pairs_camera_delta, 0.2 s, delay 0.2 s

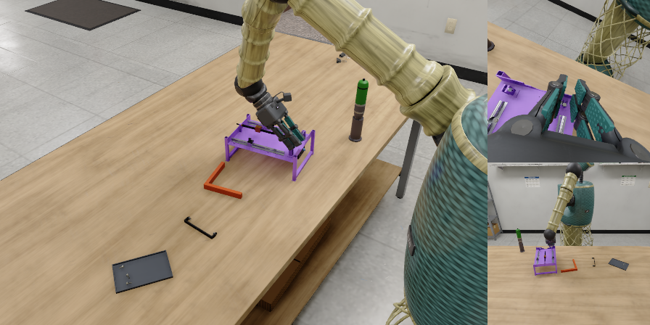R 160 -70 1418, 63 75 18, -46 55 -70, 17. Base. Camera 946, -3 -79 -61

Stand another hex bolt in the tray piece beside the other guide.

position x=+1 y=-4 z=-4 | base forward=+0 left=+0 turn_left=+0.0
